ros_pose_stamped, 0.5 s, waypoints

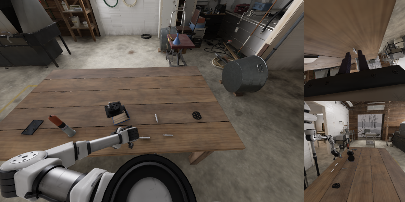R 538 253 789, 17 75 -64, -98 22 0, 20. Base. Camera 249 -4 1470, 67 -3 -75, -5 -100 0
pose: {position: {x: 0.5379, y: 0.2529, z: 0.7888}, orientation: {x: -0.567, y: 0.707, z: 0.265, w: 0.330}}
gripper: {position: 0.0202}
base: {forward: 0.0000, left: 0.0000, turn_left: 0.000}

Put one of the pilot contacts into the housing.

pose: {position: {x: 0.5394, y: 0.2610, z: 0.7765}, orientation: {x: -0.567, y: 0.707, z: 0.264, w: 0.329}}
base: {forward: 0.0000, left: 0.0002, turn_left: 0.000}
